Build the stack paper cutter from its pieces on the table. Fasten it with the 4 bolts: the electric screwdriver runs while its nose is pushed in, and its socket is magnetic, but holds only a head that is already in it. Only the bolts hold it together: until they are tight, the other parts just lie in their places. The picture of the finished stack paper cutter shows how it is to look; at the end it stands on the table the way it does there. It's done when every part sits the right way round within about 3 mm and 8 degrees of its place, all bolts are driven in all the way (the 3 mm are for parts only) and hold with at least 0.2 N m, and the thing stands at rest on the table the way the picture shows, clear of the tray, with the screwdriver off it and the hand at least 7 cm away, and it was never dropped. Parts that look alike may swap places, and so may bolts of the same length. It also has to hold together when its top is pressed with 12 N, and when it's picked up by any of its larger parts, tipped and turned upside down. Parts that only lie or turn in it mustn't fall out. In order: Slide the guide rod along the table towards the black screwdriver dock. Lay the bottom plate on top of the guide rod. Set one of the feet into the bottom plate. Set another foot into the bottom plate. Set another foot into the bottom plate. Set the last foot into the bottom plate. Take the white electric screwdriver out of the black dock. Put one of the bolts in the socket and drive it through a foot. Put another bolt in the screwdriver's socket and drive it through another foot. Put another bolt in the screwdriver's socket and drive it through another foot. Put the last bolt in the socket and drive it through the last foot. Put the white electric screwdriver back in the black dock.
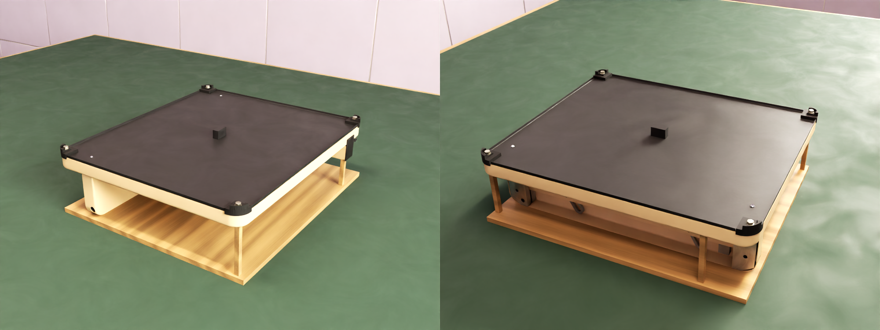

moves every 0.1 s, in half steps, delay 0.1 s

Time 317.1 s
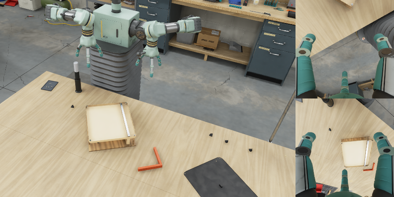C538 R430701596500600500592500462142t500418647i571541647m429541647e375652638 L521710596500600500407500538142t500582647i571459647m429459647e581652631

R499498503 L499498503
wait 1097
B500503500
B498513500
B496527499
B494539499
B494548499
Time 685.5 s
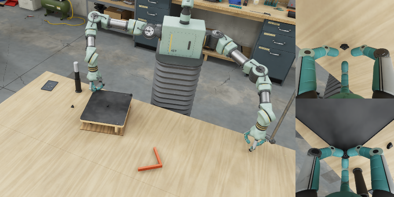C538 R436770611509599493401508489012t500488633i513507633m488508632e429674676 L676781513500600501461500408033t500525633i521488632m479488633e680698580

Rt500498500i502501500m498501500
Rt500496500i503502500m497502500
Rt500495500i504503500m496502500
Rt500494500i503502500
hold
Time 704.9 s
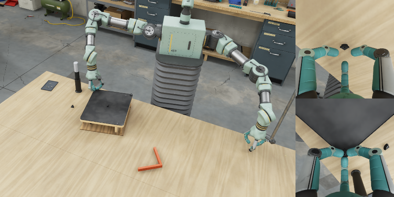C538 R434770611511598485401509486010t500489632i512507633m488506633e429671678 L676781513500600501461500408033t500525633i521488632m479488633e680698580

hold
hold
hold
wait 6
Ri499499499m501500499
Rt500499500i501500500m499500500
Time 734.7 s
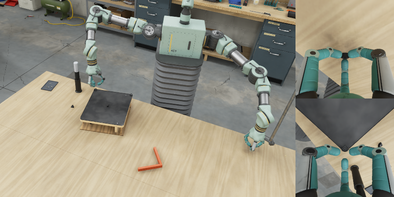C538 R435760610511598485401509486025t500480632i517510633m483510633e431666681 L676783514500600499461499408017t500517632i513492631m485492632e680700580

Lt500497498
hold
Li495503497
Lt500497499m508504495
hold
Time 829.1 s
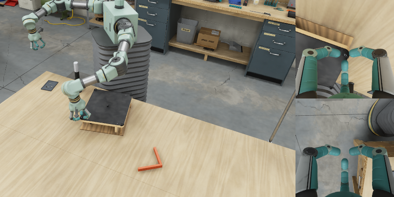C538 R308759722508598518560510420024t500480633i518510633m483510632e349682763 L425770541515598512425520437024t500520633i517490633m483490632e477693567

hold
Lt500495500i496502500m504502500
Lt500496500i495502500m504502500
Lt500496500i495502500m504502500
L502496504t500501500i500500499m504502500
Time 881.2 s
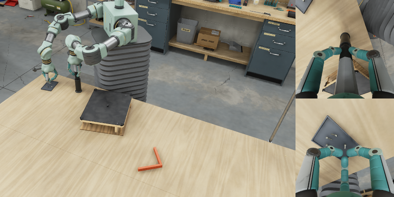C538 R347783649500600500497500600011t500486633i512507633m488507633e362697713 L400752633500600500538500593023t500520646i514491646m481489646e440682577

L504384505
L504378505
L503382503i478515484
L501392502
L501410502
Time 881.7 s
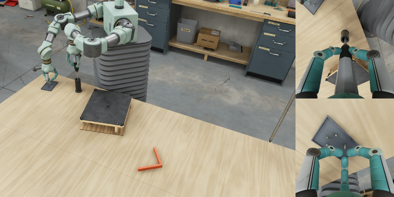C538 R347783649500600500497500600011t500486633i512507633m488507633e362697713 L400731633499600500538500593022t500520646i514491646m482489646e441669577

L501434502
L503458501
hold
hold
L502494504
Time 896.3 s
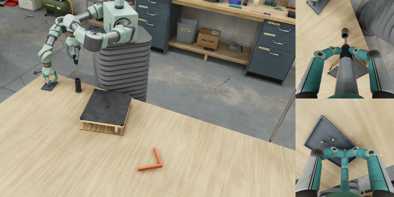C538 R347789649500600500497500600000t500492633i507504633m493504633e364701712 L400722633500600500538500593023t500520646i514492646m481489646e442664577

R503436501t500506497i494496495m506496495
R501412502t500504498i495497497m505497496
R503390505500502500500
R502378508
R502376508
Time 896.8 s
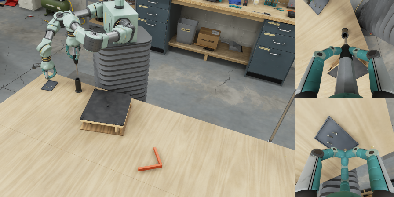C538 R347774649500600500498500600000t500493632i507505633m494504633e360690715 L400722633500600500538500593023t500520646i514492646m481489646e442664577

R499386507
R499406503500500500500
R501430502
hold
hold
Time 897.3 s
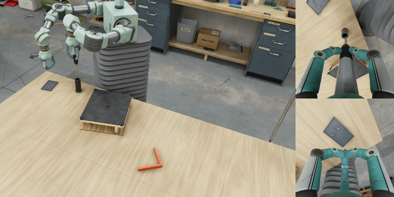C538 R346757649500600500498500600000t500493632i507505633m494504633e359679717 L400721633500600500538500593023t500520646i514492646m481489646e442664577

R502490504
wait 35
Li479516485m522517486
hold
hold
hold
hold
hold
hold
hold
hold
hold
hold
hold
hold
hold
hold
hold
hold
hold
B501499504
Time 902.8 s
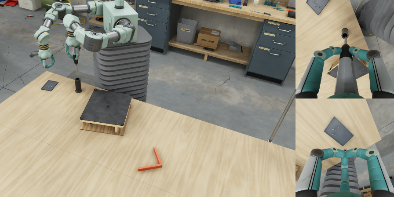C538 R346756649500600500498500600000t500493632i507505633m494504633e359678717 L400721633500600500538500593023t500520646i514492646m481489646e442664577

B502496515
B505492530
B507487545
B510484557
B511482567
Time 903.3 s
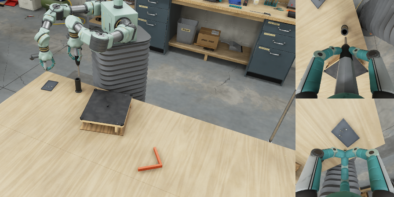C538 R350756638500600500486500599000t500493632i507505633m494504633e355678707 L406721628500600500526500596023t500520646i514492646m481489646e454664578

B513480574
B513479577
B513480576
B512481571
B511483564
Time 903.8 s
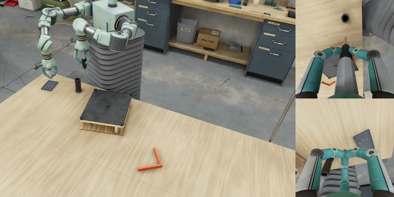C538 R363756615500600500460500592000t500493632i507505633m494504633e350678682 L419722620500600500500500600022t500520646i514492646m481489646e479664584

Lt499480490 B509486554
Lt499480490 B507489541
Lt499480490 B504493526
Lt499480490
Lt499480490
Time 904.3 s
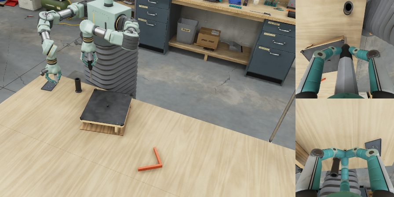C538 R372756606500600500449500586000t500493632i507505633m494504633e350678670 L426722618500600500487500599022t500520646i514492646m481489646e491664590

Lt499480490
Lt499480490
R499498503 Lt499480490
Lt499480490
L499496503t499480490
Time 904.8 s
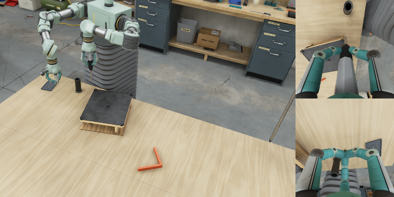C538 R372756606500600500449500586000t500493632i507505633m494504633e350678671 L427721618500600500488500599022t500520646i514492646m481489646e490664590

Lt499480490
Lt499480490
Lt499480490
Lt499480490
Lt499480490
Lt499480490
Lt499480490
Lt499480490
Lt499480490
Lt499480490
Lt499480490
Lt499480490
Lt499480490
Lt499480490
Lt499480490
Lt499480490
Lt499480490i479515485
Lt499480490
Lt499480490
Lt499480490
Lt499480490
Lt499480490
Lt499480490
Lt499480490
Lt499480490
Lt499480490
Lt499480490
Lt499480490
Lt499480490
Lt499480490
R500496504 Lt499480490
R499492507495496498500 L493494499505500502500t499480490
R498486514489488496500 L482490495511500506500t499480490
R494484525481478491500 L469494486520500510500t499480490
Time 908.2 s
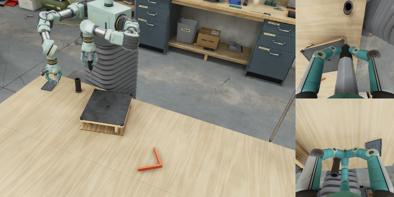C538 R372756606500600499448501586000t500493632i507505633m494504633e348678672 L426721617499600501488499599022t500520646i514492646m481489646e491665590

R492488535471470489500 L458500480529500515500t499480490
R487500548463462486500 L445510472536500521500t499480490
R484510560456456485500 L437520469542500525500t499480490
R483518569450452488500 L428526467547498525500t499480490
R483522574447450489500 L421532468549498526500t499480490
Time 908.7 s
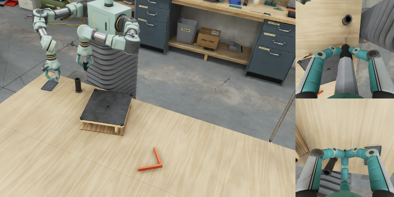C538 R370756612510598480432521570000t500493632i507505633m494504633e331681688 L417723613488597522489477597022t500520646i514492646m481489646e492674588

R486522575444450493500 L416534466549498526500t499480490m522517485
R484522576443452496500 L415536464550498528500t499480490
R485524577442454498500 L414534462548498528500t499480490
R485524577441456501500 L416534462548498528500t499480490
R487526577440458503500 L417534463548500528500t499480490
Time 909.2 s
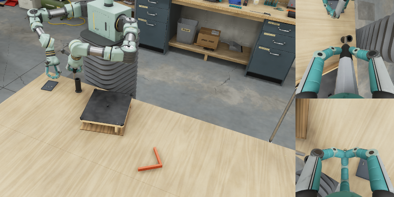C538 R367760625524584452416543534000t500493632i506505633m494504633e316692714 L401730607473581552495445584022t500520646i514492646m481489646e485688588

R489524576439460506500 L421534466547500527500t499480490
R490524573441464510500 L429536475544500524500t499480490
R491520566445470510500 L437534487539498522500t499480490
R492518554455476508500 L450530501530498517500t499480490
R495514542466484507500 L464526512523498511500t499480490
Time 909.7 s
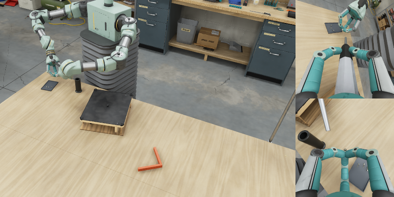C538 R364765637535563431410544495000t500493632i506505633m494504633e313705738 L386736602462557572506423564022t500520646i514492646m481489646e471700591

R499508527478490504500 L477516513
L489508509506500504500t499480490
L496500506
L502498504
hold
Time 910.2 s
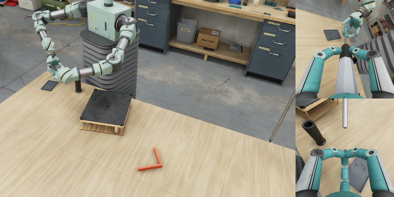C538 R364766641538555425410541485000t500493632i506505633m494504633e313708744 L382739603459550576509419558022t500520646i514492646m481489646e468703592

Li480516485
R503498503
hold
Lt499480490
Lt499480490
Lt499480490
Lt499480490
Lt499480490
Lt499480490
Lt499480490
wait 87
Lt499480490i480515486
Lt499480490
Lt499480489
Lt499479489
Lt499479489
Lt499480490
Lt499480490
Lt499480490
Lt499480490
hold
hold
hold
hold
hold
hold
hold
hold
hold
hold
hold
hold
hold
hold
hold
hold
Lt499480490
Lt499480490
Lt499480490
Lt499480490
Lt499480490
Lt499480490i480516486
Lt499480490
Lt499480489
Lt499480489
Lt499480490
Lt499480490
Lt499480490
Lt499480490
Lt499480490
L503496501507490486500t499480490
L503498501516478468500t499480490
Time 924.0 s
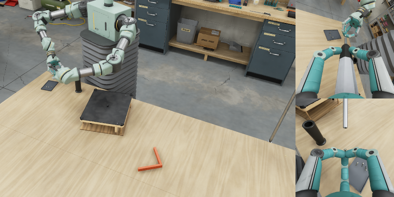C538 R364766641538555425410541485000t500493632i506505633m494504633e313708744 L382739604459550576509419558022t500520646i514492646m481489646e468703592

L503498501525466449500t499480490
L503498501530460440500t499480490
L503498501525466449500t499480490
Lt499480490
L503496501508490483500t499480490
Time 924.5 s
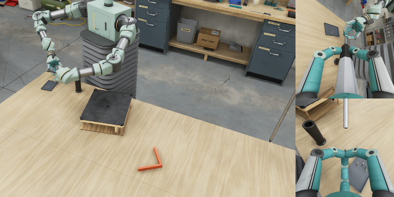C538 R364766641538555425410541485000t500493632i506505633m494504633e313708744 L382740603459551576473414543022t500520646i514492646m481489646e468703592

Lt499480490i480516485
Lt499480490
Lt499480490
Lt499480490
Lt499480490
Lt499480490
Lt499480490
Lt499480490
L503496503t499480490
Lt499480490
Lt499480490
Lt499480490
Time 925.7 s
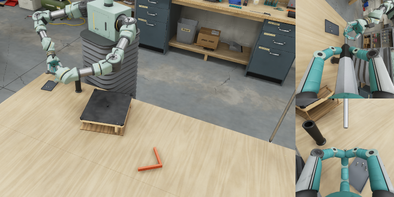C538 R364766641538555425410541485000t500493632i506505633m494504633e313708744 L382740603460551576467415540022t500520646i514492646m481489646e468702592

Lt499480490
Lt499480490
Lt499480490
Lt499480490
Lt499480490
Lt499480490
Lt499480490
Lt499480490
Lt499480490
Lt499480490
Lt499480490
Lt499480490
Lt499480490
Lt499480490
Lt499480490
Lt499480490
Lt499480490
Lt499480490
Lt499480490
Lt499480490
Lt499480490
Lt499480490
Lt499480490
Lt499480490
Lt499480490
Lt499480490
Lt499480490
Lt499480490
Lt499480490
Lt499480490
Lt499480490
Lt499480490
Lt499480490
Lt499480490
Lt499480490
Lt499480490
Lt499480490
Lt499480490
Lt499480490
Lt499480490
Lt499480490
Lt499480490
Lt499480490
Lt499480490
Lt499480490
Lt499480490
Lt499480490
Lt499480490
Lt499480490
Lt499480490
Lt499480490
Lt499480490
Lt499480490
Lt499480490
Lt499480490
Lt499480490
Lt499480490
Lt499480490
Lt499480490
Lt499480490
Lt499480490
Lt499480490
Lt499480490
Lt499480490
Lt499480490
Lt499480490
Lt499480490
Lt499480490
Lt499480490
Lt499480490
Lt499480490
Lt499480490
Lt499480490
Lt499480490
Lt499480490
Lt499480490
Lt499480490
Lt499480490
Lt499480490
Lt499480490
Lt499480490
Lt499480490
Lt499480490
Lt499480490
Lt499480490
Lt499480490
Lt499480490
Lt499480490
Lt499480490
Lt499480490i479515485
Lt499480490
Lt499480490
Lt499480490
Lt499480490
Lt499480490
Lt499480490
Lt499480490
Lt499480490
Lt499480490
Lt499480490
Lt499480490
Lt499480490
Lt499480490
Lt499480490
Lt499480490
Lt499480490
Lt499480490
Lt499480490
Lt499480490
Lt499480490
Lt499480490
Lt499480490
Lt499480490
Lt499480490
Lt499480490
Lt499480490
Lt499480490
Lt499480490
Lt499480490
Lt499480490
Lt499480490
Lt499480490
Lt499480490
Lt499480490i480516484
Lt499480490
Lt499480490
Lt499481491i480516485
Lt499481491
Lt499480490
Lt499479490
Lt499480490
Lt499480490
Lt499480490
Lt499480490
Lt499480490
Lt499480490
Lt499480490
Lt499480490
R504496498503500501500 Lt499480490
R505492496506500504500 Lt499480490
R508488490512498508500 Lt499480490
R510482484518498510500 Lt499480490
R513480481521498512500 Lt499480490
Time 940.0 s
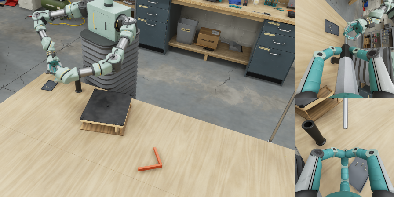C538 R364766640537558427409540486000t500493632i506505633m494504633e313705741 L382740603460551576467415540022t500520646i514492646m481489646e468702592

R512478479523500511500 Lt499480490
R514478478524500513500 Lt499480490
R513478476524500513500e502442422 Lt499480490
R514478478524500513500 Lt499480490
R512480479520500510500 Lt499480490
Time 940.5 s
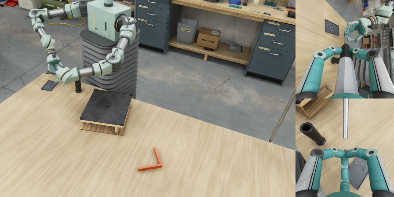C538 R366762636532571437407534491000t500493632i506505633m494504633e312696728 L382740603460551576467415540022t500520646i514492646m481489646e468702592

R510482484517500508500 Lt499480490
R507488490 Lt499480490
Lt499480490
Lt499480490
R503496501501500502500 Lt499480490
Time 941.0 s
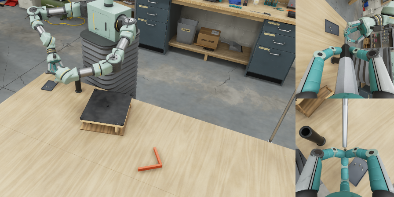C538 R367760633529577444405531494000t500493632i506505633m494504633e313690722 L382740603460551576467414540022t500520646i514492646m481489646e468702592

Lt499480490
Lt499480490
Lt499480490
Lt499480490
Lt499480490
R502498504 Lt499480490
Lt499480490
Lt499480490i480515485
Lt499480490
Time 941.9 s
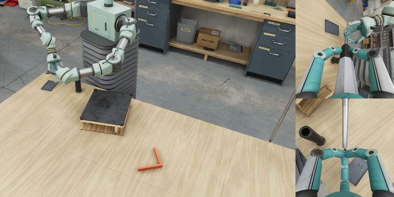C538 R367760633529578444405531494000t500493632i506505633m494504633e313690722 L382740603460551576467414540022t500520646i514492646m481490646e468702592

Lt499480489
Lt499480489
Lt499480489
Lt499481490m521518485
Lt499481490
R503496501 Lt499480490
R504494500 Lt499480490
R506492499497500499500 Lt499480490
R507492497 Lt499480490
Lt499480490
R506494499 Lt499480490
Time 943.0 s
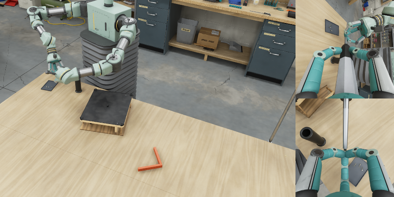C538 R368760633529577443405531494000t500493632i506505633m494504633e313690721 L382740603460551576467414540022t500520646i514492646m481490646e468702592

Lt499480490
R504494498 Lt499480490
Lt499481490
Lt499481490
R504496500501500502500 Lt499481490
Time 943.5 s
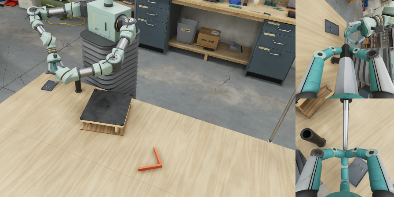C538 R368759632529577443405531494000t500493632i506505633m494504633e313690721 L382740603460551576467414540022t500520646i514492646m481490646e468702592

R504496500 Lt499480490
R504496500506500504500 Lt499480490
R504494500515500509500t500504498 Lt499480490
R502492499524500513500t500504497i495496495m506496495 Lt499480490
R503492501529500515500t500505497i494495495m507496495 Lt499480490
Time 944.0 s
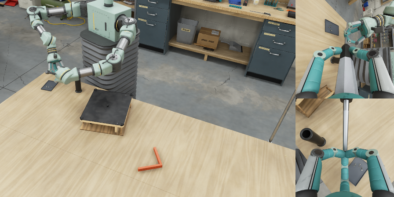C538 R368759632527581448404528495000t500493632i506505633m493504633e314687717 L382739603460551576467414540022t500520646i514492646m481490646e468702592

R503492501528500513500 Lt499480490
R503492501520500510500t500504498i495496497m506496496 Lt499480490i480516485m522517485
R503494501 Lt499480490
Lt499480490
Lt499480490
